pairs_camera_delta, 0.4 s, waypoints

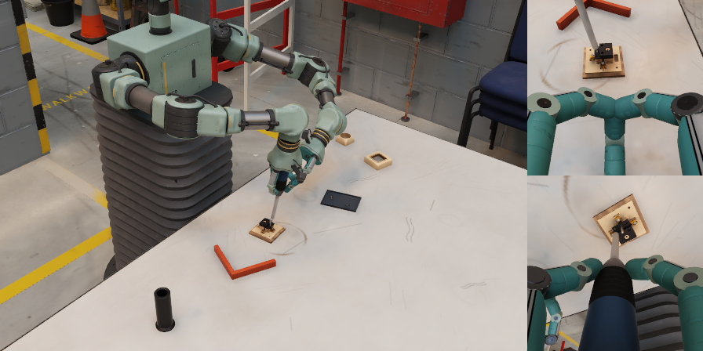R 44 33 1802, -14 75 65, -99 -15 -4, 24, tips 0 -21 145, 17 9 144, -17 10 145. L 84 12 1951, -56 77 -32, -81 -58 3, 0, tips 0 6 132, 6 -3 132, -5 -3 132. Base. Camera 1204, 2 -83 -56

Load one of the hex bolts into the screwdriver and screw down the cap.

R: position x=+0 y=+6 z=+4 rotation rx=-0.4 ry=-0.1 rz=+0.2 grip=-14 thumb thumb_x=-1 thumb_y=+20 thumb_z=-11 index index_x=-19 index_y=-11 index_z=-11 middle middle_x=+24 middle_y=-16 middle_z=-17 | L: position x=+0 y=+0 z=+0 rotation rx=+0.4 ry=+0.2 rz=-0.2 grip=+8 thumb thumb_x=+0 thumb_y=-13 thumb_z=-11 index index_x=-18 index_y=+10 index_z=-17 middle middle_x=+18 middle_y=+11 middle_z=-19 | base forward=+0 left=+0 turn_left=+0.0
